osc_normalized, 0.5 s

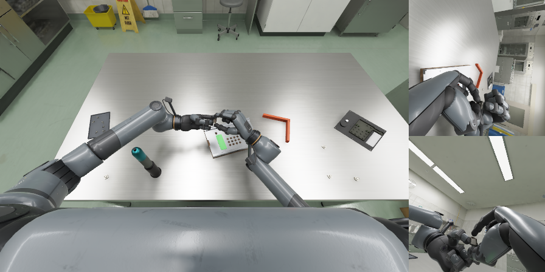R 469 -50 159, 40 85 -35, 47 13 87, 11, tips 17 27 123, 25 65 125, 6 44 75, -13 40 66. L 468 -40 153, -40 -85 34, -54 52 66, 0, tips 17 -36 108, 25 -56 110, 6 -45 64, -14 -43 57. Base. Head 0 60. Camera 117 0 647, 50 0 -87, 0 -100 0

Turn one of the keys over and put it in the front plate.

[0.000, 0.000, 0.000, 0.000, 0.000, 0.000, 0.96, 0.000, 0.036, 0.000, 0.001, -0.055, -0.005, 0.000, 0.000, 0.000, 0.000, 0.000, 0.000, 0.000, 0.000, 0.000, 0.000, 0.000, 0.000, 1.00, 0.000, 0.000, 0.000, 0.000, 0.000, 0.000, 0.000, 0.000, 0.000, 0.000, 0.000, 0.000, 0.000, 0.000, 0.000, 0.000, 0.000]
